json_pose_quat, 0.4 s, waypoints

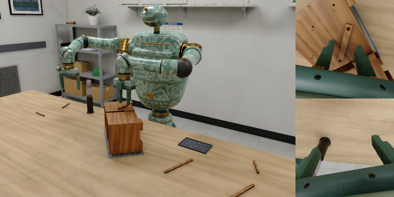R 428 -418 182, 0 1 -100, 34 -94 -1, 100. L 478 45 192, 0 -1 -100, 2 100 -1, 40. Base. Camera 1472 801 626, -81 -50 -32, -53 85 2
{"right": {"position": [0.428, -0.418, 0.182], "rotation": [0.005, -0.985, -0.174, -0.003], "gripper": 0.100}, "left": {"position": [0.478, 0.045, 0.192], "rotation": [0.000, 0.008, 1.000, -0.004], "gripper": 0.040}, "base": [0.000, 0.000, 0.000]}

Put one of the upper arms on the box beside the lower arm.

{"right": {"position": [0.406, -0.564, 0.106], "rotation": [0.000, -0.984, -0.177, -0.004]}, "left": {"position": [0.489, 0.043, 0.218], "rotation": [-0.003, 0.008, 1.000, -0.001], "gripper": 0.050}}
